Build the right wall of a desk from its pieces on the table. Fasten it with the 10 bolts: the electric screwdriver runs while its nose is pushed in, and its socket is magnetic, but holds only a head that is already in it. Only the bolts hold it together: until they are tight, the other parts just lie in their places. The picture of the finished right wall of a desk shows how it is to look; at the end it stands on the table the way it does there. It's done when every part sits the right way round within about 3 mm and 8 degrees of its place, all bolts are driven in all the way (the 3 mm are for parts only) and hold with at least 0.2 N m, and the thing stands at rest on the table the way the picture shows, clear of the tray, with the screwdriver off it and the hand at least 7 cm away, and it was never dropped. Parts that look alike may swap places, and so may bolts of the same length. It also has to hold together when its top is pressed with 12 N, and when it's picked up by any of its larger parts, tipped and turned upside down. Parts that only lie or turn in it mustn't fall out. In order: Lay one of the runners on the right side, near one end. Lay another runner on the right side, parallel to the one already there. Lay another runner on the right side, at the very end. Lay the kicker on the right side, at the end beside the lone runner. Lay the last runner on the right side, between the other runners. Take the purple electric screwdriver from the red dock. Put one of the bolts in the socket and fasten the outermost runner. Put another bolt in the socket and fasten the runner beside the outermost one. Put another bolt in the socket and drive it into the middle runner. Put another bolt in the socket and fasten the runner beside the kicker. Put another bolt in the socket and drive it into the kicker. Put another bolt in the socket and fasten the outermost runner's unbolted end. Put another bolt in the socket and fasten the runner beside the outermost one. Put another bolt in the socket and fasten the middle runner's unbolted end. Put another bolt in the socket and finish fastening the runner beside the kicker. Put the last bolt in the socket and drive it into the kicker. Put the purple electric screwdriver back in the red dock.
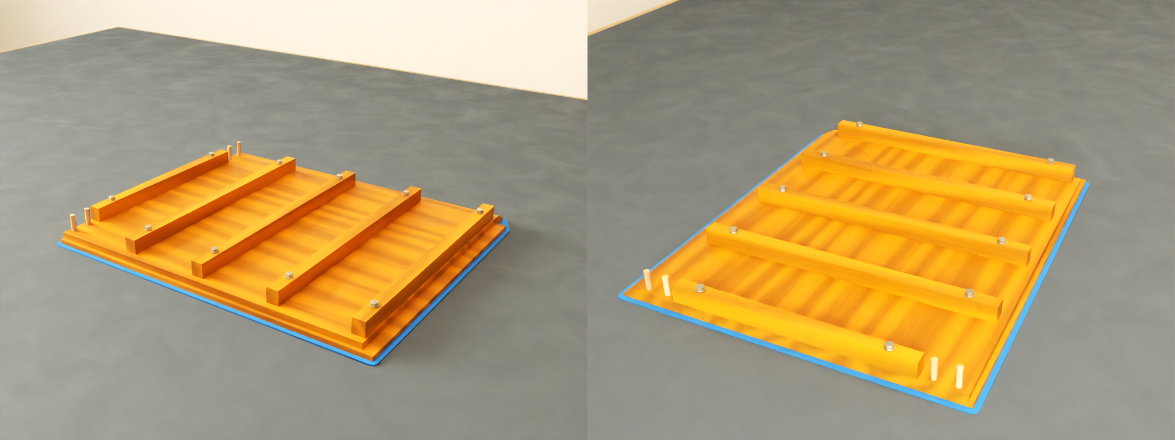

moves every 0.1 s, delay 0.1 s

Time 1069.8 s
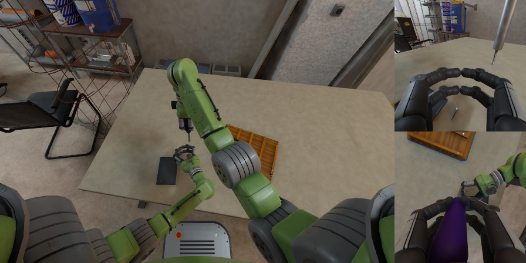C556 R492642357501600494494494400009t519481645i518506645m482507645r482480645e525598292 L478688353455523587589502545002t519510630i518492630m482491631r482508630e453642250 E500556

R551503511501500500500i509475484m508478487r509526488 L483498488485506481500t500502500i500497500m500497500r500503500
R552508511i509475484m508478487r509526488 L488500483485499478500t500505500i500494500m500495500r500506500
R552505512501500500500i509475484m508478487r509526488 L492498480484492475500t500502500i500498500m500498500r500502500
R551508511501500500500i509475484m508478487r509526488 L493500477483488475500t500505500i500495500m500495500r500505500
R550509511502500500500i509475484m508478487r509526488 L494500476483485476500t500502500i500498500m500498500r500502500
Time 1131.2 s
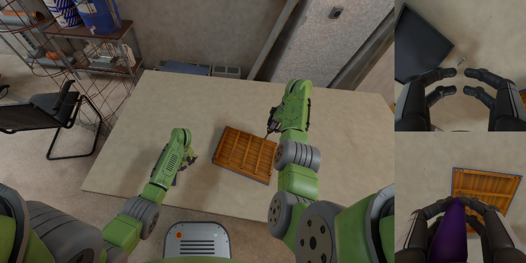C556 R596671374498600499473498404009t519481645i518506645m482506645r482480645e569607300 L484705339500600499579500562011t519514630i518486630m482486630r482513630e456635267 E500556

R499499499i507475484m508477486r508527487
Ri507475484m508477486r508527487
Ri507475484m508477486r508527487
Ri507475484m508477486r508527487
Ri507475484m508477486r508527487
Ri507475484m508477486r508527487e500513501
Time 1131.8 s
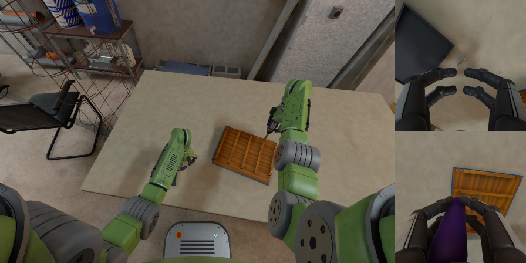C556 R596671374498600499473498404009t519481645i518506645m482506645r482480645e569608300 L484705339500600499579500562011t519514630i518486630m482486630r482513630e456635267 E500556

Ri507475484m508477486r508527487 Le500499502
R499498498i507475484m508477486r508527487
R499497499i507475484m508477486r508527487
Ri507475484m508477486r508527487 L499501497499500500500
R499499499i507475484m508477486r508527487 L499499499
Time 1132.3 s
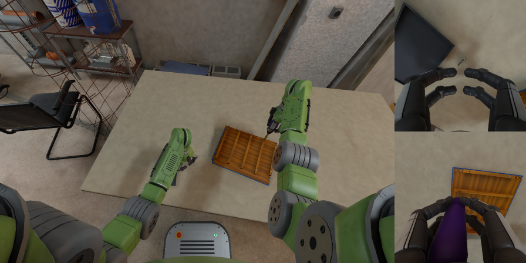C556 R596671374498600499473498404009t519481645i518506645m482506645r482480645e569609300 L484704339500600499579500562011t519514630i518486630m482486630r482513630e456634267 E500556

R499499499i507475484m508477486r508527487
R499500499i507475484m508477486r508527487
Ri507475484m508477486r508527486
Ri507475484m508477486r508527486
Ri507475484m508477486r508527486
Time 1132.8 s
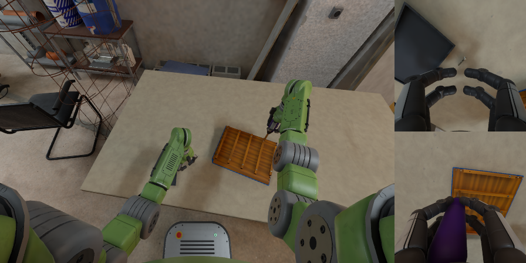C556 R596671374498600499473498404009t519481645i518506645m482506645r482480645e569610300 L484704339500600498579501562011t519514630i518486630m482486630r482513630e457634267 E500556

R499499499i507475484m508477486r508527486
Ri507475485m508477487r508527487
Ri507475485m508477487r508527487
Ri507475484m508477486r508527486
Ri507475484m508477486r508527486
Ri507475485m508477487r508527487
Ri507475485m508477487r508527487e500509501
Ri507475485m508477487r508527487 Le500501501
Ri507475484m508477486r508527486
Ri507475484m508477486r508527486
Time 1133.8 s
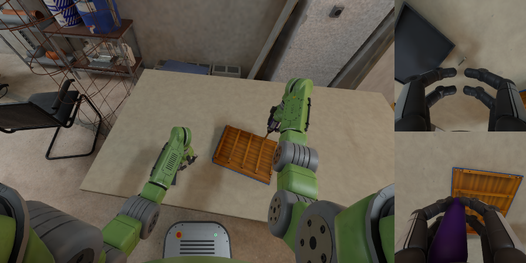C556 R596670374498600499473498404009t519481645i518506645m482506645r482480645e569611300 L484703339501600498579501562011t519514630i518486630m482486630r482513630e457634267 E500556

Ri507475484m508477486r508527486
Ri507475485m508477487r508527487
Ri508475485m508477487r508527487
Ri508475485m508477487r508527487
Ri508475484m508477486r508527486
Ri508475484m508477486r508527486
Ri508475485m508477487r508527487
Ri508475485m508477487r508527487
Ri508475485m508477487r508527487
Ri508475485m508477487r508527487
Ri508475484m508477486r508527486
R499500499i508475484m508477486r508527486
R499502499i508475485m508477487r508527487
Ri508475485m508477487r508527487
R499502499i508475485m508478487r508527487
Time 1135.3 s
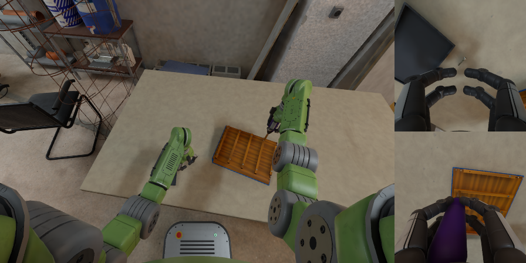C556 R596671374498600499473498404009t519481645i518506645m482506645r482480645e569610301 L484703339500600498579501562011t519514630i518486630m482486630r482513630e457634267 E500556

R499503499i508475485m508478487r508527487
Ri508475485m508478487r508527487
R500503499i508475485m508478487r508527487
Ri508475485m508478487r508527487
R499503499i508475485m508478487r508527487
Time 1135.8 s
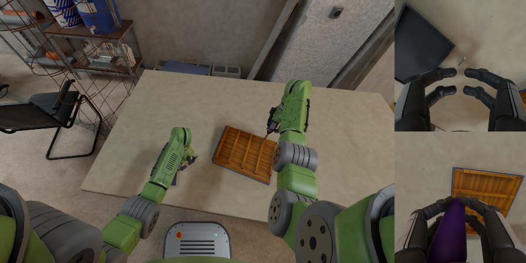C556 R596671374498600499473498404009t519481645i518506645m482506645r482480645e569610301 L484703339501600498579501562011t519514630i518486630m482486630r482513630e457634268 E500556

R499503499i508475485m508478487r508527487
Ri508475485m508478487r508527487
R499503499i508475485m508478487r508527487
Ri508475485m508478487r508527487
R500504498i508475485m508478487r508527487
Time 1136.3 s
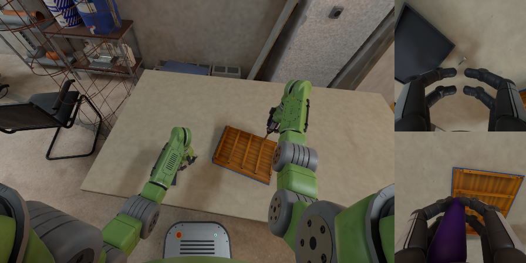C556 R596672374498600499473498404009t519481645i518506645m482506645r482480645e569611301 L484703339501600498579501562011t519514630i518486630m482486630r482513630e457634268 E500556

Ri508475485m508478487r508527487
Ri508475485m508478487r508527487
R499503499i508475485m508478487r508527487
Ri508475485m508478487r508527487
Ri508475485m508478487r508527487
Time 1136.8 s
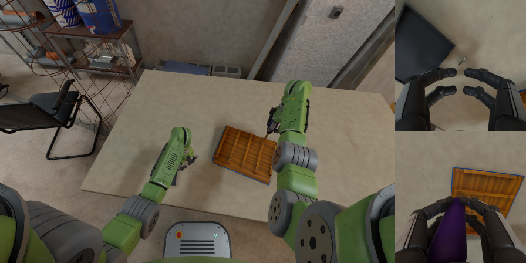C556 R596672374498600499473499404009t519481645i518506645m482506645r482480645e569611301 L484703339501600498579501562011t519514630i518486630m482486630r482513630e457634268 E500556

R499504499i508475485m508478487r508527487
Ri508475485m508478487r508527487
Ri508475485m508478487r508527487
Ri508475485m508478487r508527487
Ri508475485m508478487r508527487
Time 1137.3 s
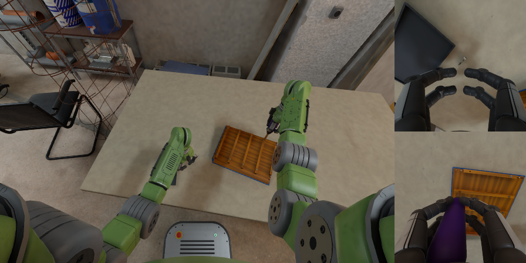C556 R596672374498600499473499404009t519481645i518506645m482506645r482480645e569611301 L484703339501600498579501562011t519514630i518486630m482486630r482513630e457634268 E500556

Ri508475485m508478487r508527487
R500504498i508475485m508478487r508527487
Ri508475485m508478487r508527487
Ri508475485m508478487r508527487
Ri508475485m508478487r508527487
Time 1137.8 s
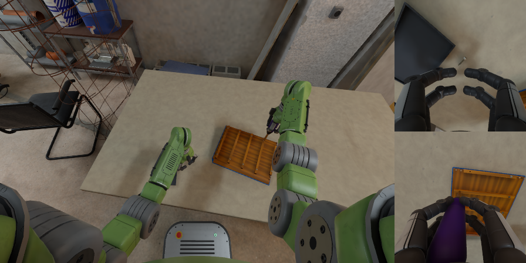C556 R596672374498600499473499404009t519481645i518506645m482506645r482480645e569611301 L484703339501600498579501562011t519514630i518486630m482486630r482513630e457634268 E500556

R499504499i508475485m508478487r508527487
Ri508475485m508478487r508527487
Ri508475485m508478487r508527487
Ri508475485m508478487r508527487
Ri508475485m508478487r508527487
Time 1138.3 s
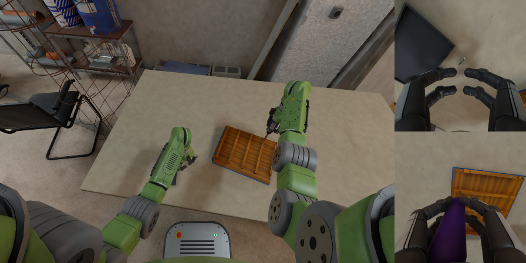C556 R596672374498600499473499404009t519481645i518506645m482506645r482480645e569611301 L484703339501600498579501562011t519514630i518486630m482486630r482513630e457634268 E500556

Ri508475485m508478487r508527487
Ri508475485m508478487r508527487
R500504499i508475485m508478487r508527487
Ri508475485m508478487r508527487
Ri508475485m508478487r508527487
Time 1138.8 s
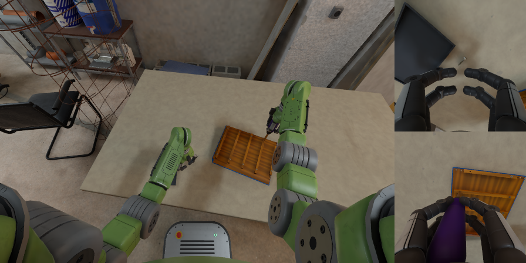C556 R596672374498600499473499404009t519481645i518506645m482506645r482480645e569611301 L484703339501600498579501562011t519514630i518486630m482486630r482513630e457634268 E500556

R499504498i508475484m508478487r508528486
Ri508475484m508478487r508528486
Ri508475485m508478487r508528486
Ri508475485m508478487r508528486
Ri508475485m508478487r508528486
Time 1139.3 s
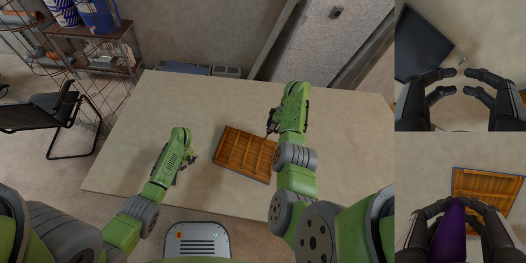C556 R596673374498600499473499404009t519481645i518506645m482506645r482480645e569611301 L484703339501600498579501562011t519514630i518486630m482486630r482513630e457634268 E500556

Ri508475485m508478487r508528486
Ri508475485m508478487r508528486
R499504499i508475485m508478487r508528486
Ri508475485m508478487r508528486
Ri508475485m508478487r508528486
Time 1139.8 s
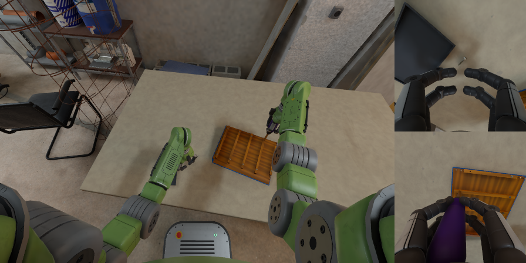C556 R596673374498600499473499404009t519481645i518506645m482506645r482480645e569611301 L484703339501600498579501562011t519514630i518486630m482486630r482513630e457634268 E500556

R500504498t497516493i508475485m508478487r508528486
Ri508475485m508478487r508528486
Ri508475485m508478487r508528486
Ri508475485m508478487r508528486
Ri508475485m508478487r508528486
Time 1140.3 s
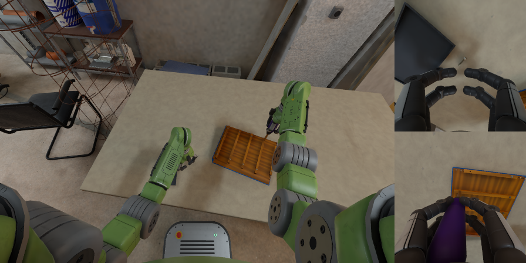C556 R596673374498600499473499404009t519481645i518506645m482506645r482480645e569611301 L484703339501600498579501562011t519514630i518486630m482486630r482513630e457634268 E500556

R499504499i508475485m508478487r508528486
Ri508475485m508478487r508528486
Ri508475485m508478487r508528486
Ri508475485m508478487r508528486
Ri508475485m508478487r508528486
